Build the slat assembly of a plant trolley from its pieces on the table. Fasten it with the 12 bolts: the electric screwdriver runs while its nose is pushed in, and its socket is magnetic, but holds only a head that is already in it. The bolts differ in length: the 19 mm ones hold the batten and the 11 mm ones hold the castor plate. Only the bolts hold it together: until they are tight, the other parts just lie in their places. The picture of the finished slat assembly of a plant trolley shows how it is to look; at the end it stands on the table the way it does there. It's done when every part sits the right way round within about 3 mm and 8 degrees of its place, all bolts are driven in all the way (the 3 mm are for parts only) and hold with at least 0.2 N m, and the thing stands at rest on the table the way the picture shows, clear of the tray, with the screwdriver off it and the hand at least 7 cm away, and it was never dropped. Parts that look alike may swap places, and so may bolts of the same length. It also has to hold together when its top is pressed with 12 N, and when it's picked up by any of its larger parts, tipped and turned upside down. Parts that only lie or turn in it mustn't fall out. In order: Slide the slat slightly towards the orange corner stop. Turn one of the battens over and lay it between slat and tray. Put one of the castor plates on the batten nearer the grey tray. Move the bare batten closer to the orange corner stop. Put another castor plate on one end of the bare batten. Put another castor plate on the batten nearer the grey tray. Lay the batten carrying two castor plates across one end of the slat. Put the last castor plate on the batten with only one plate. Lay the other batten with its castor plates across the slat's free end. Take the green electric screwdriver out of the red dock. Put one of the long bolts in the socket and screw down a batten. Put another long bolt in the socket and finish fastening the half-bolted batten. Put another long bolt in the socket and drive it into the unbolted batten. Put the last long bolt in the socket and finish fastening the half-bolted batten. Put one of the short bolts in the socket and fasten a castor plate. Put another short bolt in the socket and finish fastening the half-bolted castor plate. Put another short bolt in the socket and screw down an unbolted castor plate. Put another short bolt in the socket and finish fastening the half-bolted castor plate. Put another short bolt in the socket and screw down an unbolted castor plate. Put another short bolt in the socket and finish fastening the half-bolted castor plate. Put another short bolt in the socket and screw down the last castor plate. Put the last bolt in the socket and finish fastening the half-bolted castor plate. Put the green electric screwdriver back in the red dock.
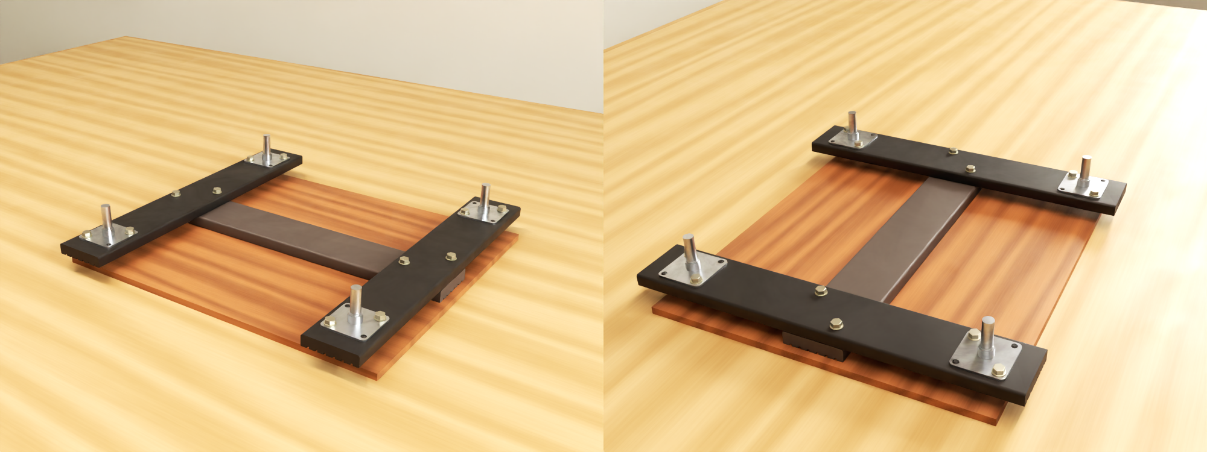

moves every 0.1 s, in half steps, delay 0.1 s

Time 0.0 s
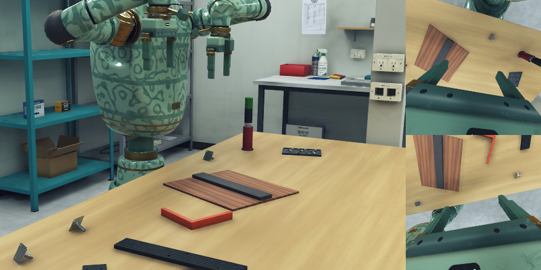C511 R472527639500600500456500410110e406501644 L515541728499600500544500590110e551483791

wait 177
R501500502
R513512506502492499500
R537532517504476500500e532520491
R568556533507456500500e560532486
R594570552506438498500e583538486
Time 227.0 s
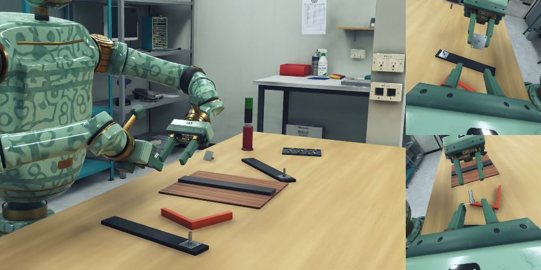C511 R472580581541550576588500452037e380559519 L482581596459553425412500548050e493542709

L485508472
L488504481
R500498500 L494502490
hold
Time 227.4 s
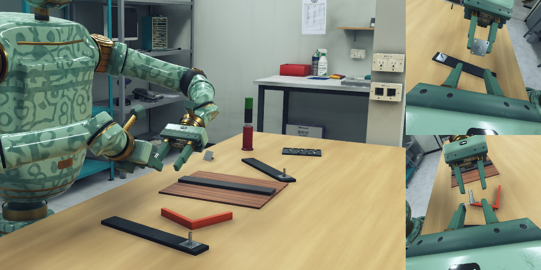C511 R472580581541550576588500452037e380559519 L479583591460552425412500547050e493544704

hold
hold
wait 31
L498498501498502497476
L497496499494508490500
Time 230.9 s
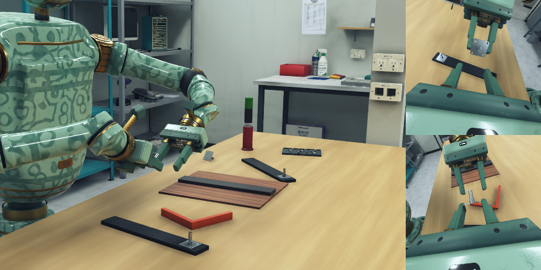C511 R472580581541550576588500452037e380559519 L479583591460552425412500547047e493544703

L496492498488516477500
L496488498480528461500
L495484496471538447500
L495480496466544439500
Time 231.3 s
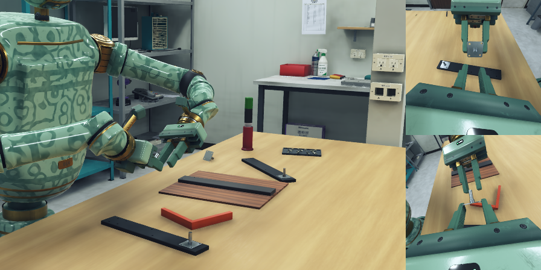C511 R472580581541550576588500452037e380559519 L478582590460552425419518556026e493545703

L494478494463548434500
L494476494464548431500
L492478495464548431500
L494478494462548432500
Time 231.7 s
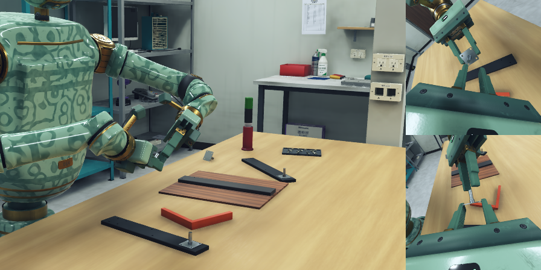C511 R472580581541550576588500452037e380559519 L477577589459552425467568566026e492548702

L494482494465544437500
L495488492471536447500
L490494488479526463500
L488502484489516479500
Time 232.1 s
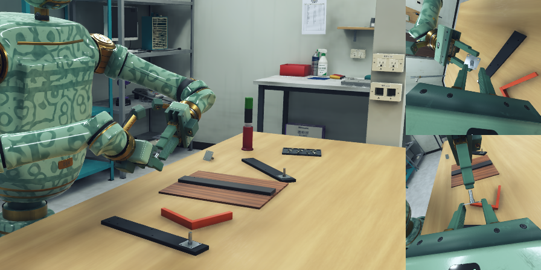C511 R472580581541550576588500452037e380559519 L476574587460552425517585550026e491551701

L488508481495508492500
L488512481498502497500
L490510485
L492506491
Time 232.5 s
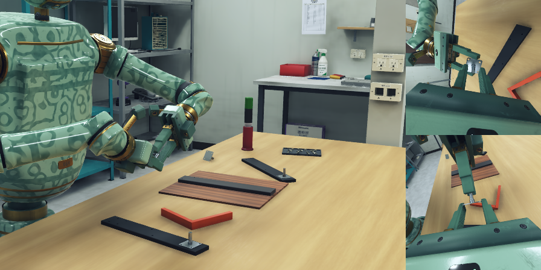C511 R472580581541550576588500452037e380559519 L474576583459552425526585545026e490553697

L495504496
L499502498
L500500500500500500474
hold
hold
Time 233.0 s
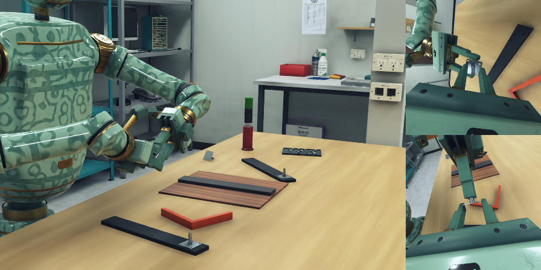C511 R472580581541550576588500452037e380559519 L473576582459552425525585545026e490554696

hold
hold
hold
hold
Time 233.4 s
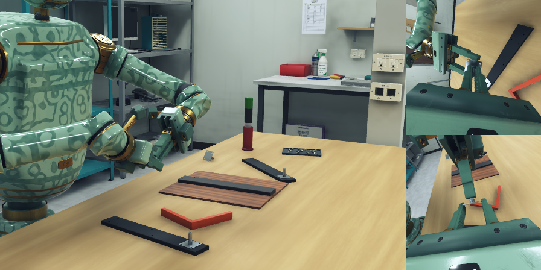C511 R472580581541550576588500452037e380559519 L473576582459552425525586545007e490554696

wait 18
R498498501500500500525
hold
hold
hold
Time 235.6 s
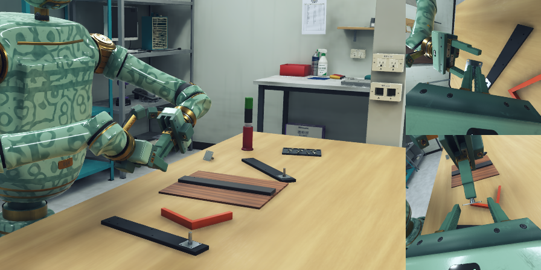C511 R472580581541550576588500452062e380559519 L473577582459552425525585545007e490554696

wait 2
R499496498
R494492490 L500496504
R490486480 L503494508
R483480468498500501500 L507490519501498502500
R476474461497500502500 L511488529504498502500e507480526
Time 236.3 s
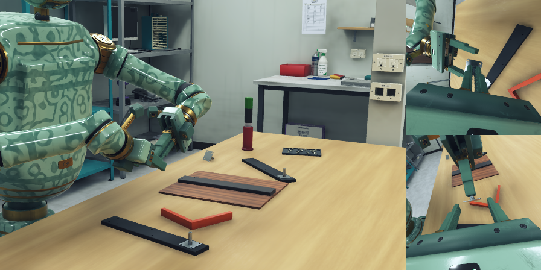C511 R471578579541550576588500452062e379558518 L474576583459552425525585545007e490554697

R467470448490500506500 L520492547510494508500
R461468437479498511500 L526498564516488511500
R453468433465498520500 L529506581522484517500
R444468426455500526500 L532512593526480519500
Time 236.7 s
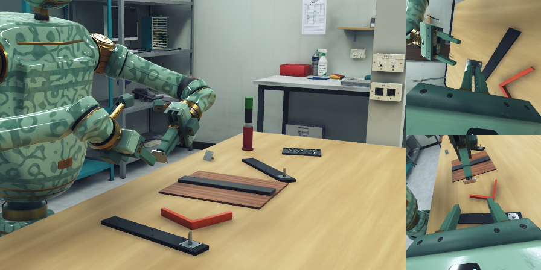C511 R466573570540555573588500452062e373550514 L477575590460554426520584550007e491549705

R437470422445500530500 L536516598530476521500
R433470417442500532500 L536516598532476520500
R430468412440500533500 L538514601532474520500
R432468411440500533500 L538514601531472519500
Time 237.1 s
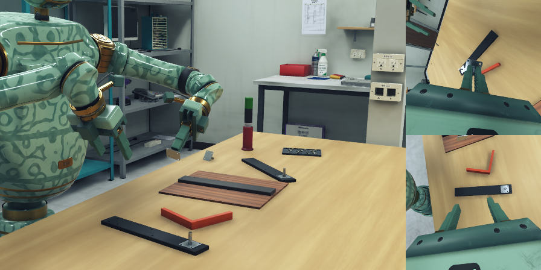C511 R453566552525585546588500452062e370535509 L485578612464564432498572569007e489543720

R439470418445498530500 L537512600531472519500
R450472428452498528500 L537512600531472519500
R463478448463500521500 L538514601530470517500
R477484467476500515500 L538516601528468515500
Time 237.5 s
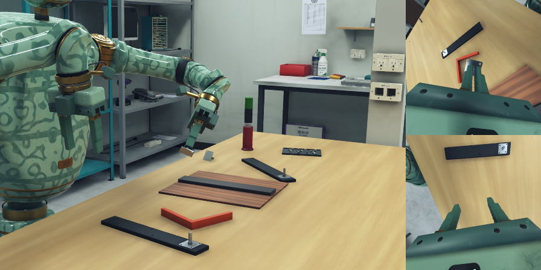C511 R441561537508599514588500452062e370524508 L492580630467572439477557579007e485536733

R488492484488500507500 L539514600528468515500
L541512599527468513500
L542512601527468513500
L542512604526466512500
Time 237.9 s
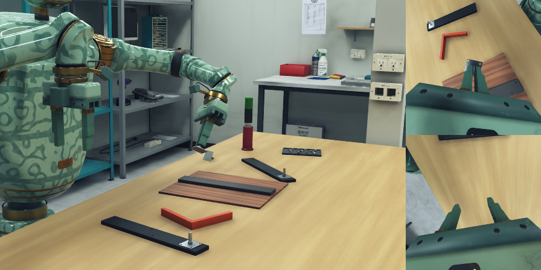C511 R437558531500600500588500452062e371521508 L501583653472581448451535580007e479531744

L540514605526464512500
L536514603525464510500
L537514604527464509500
L536512603526464507500
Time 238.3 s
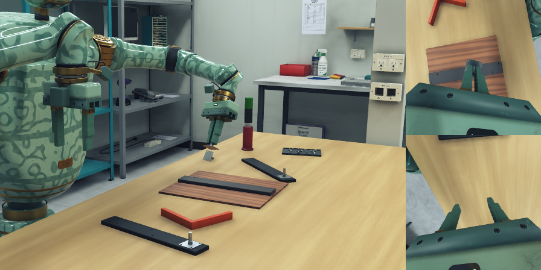C511 R437558531500600500588500452062e371521508 L510586675477587457429516569007e473528751

L539514603525462506500
L541514602523462507500
L541514599522462505500
L541514599524462504500
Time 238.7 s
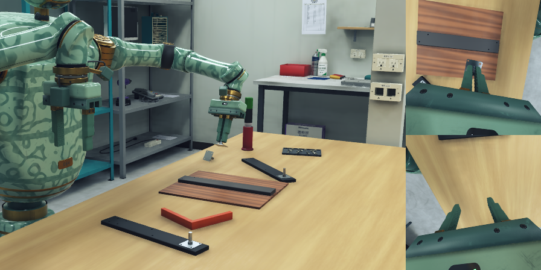C511 R437558531500600500588500452062e371521508 L517589693482592466415503552007e468526755

L538514599523462502500
L538514599522460501500
L539514600521460499500
L539514600521460499500
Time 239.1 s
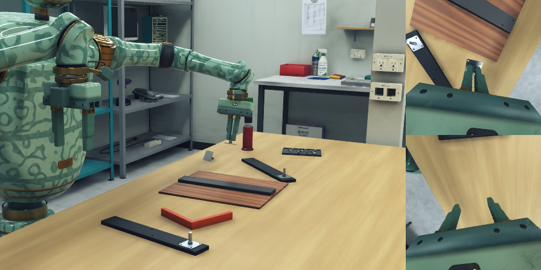C511 R437558531500600500588500452062e371521508 L526592716488597477403493523007e466525756

L541514602519460497500
L538512601518460495500
L537512600518460495500
L536512598518460495500e514500489
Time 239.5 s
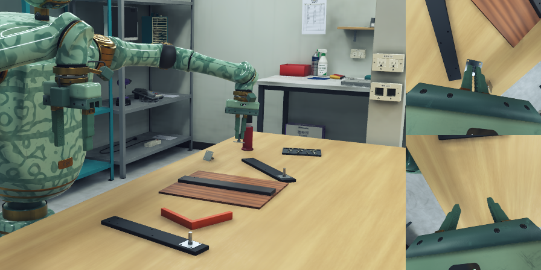C511 R437558531500600500588500452062e371521508 L534595738494599487400493493007e467526756

L533516586517466494500
L529518569512472493500
L519518545508482495500
L510514527505490497500
